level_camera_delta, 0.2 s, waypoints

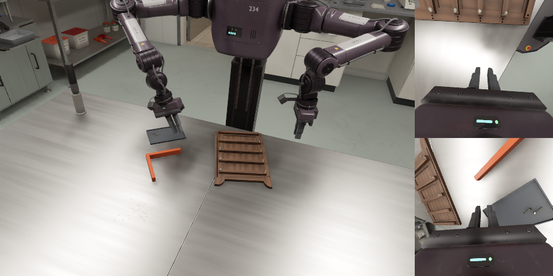R -90 676 944, 37 91 -20, -89 41 21, 14. L 363 629 878, 0 100 0, 7 0 100, 16. Base. Camera 1490, 3 60 80, 100 -4 0

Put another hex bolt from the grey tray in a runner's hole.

R463504515526532513499 L500500500 B500500500
